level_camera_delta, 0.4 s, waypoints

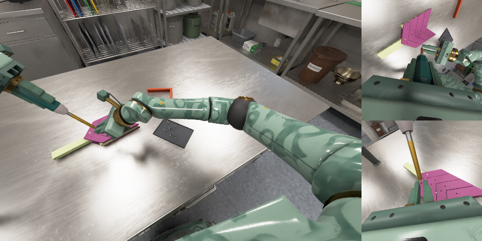R -289 408 282, -84 54 2, 3 1 100, 9. L -383 276 284, 52 85 -2, 85 -53 -2, 30. Base. Head -18 52. Camera 498, 0 79 62, 100 0 0

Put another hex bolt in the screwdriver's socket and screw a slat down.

R497519501500500501501 L508500501501500515470 B500500500 E501500
